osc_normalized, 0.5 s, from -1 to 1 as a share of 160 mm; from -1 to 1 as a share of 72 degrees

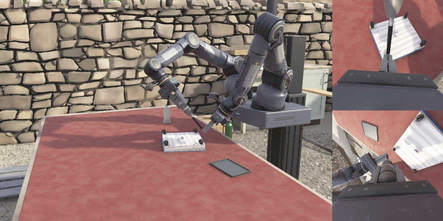R 496 96 214, -51 42 -75, 30 -73 -62, 36. L 407 170 99, 50 -42 -76, -64 -77 0, 2. Base. Camera 980 1454 531, -28 -93 -24, -96 29 -2

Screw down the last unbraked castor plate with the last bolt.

[-0.012, -0.010, -0.006, -0.133, 0.113, -0.200, 1.00, 0.000, 0.000, 0.000, 0.000, 0.000, 0.000, 1.00, 0.000, 0.000, 0.000]
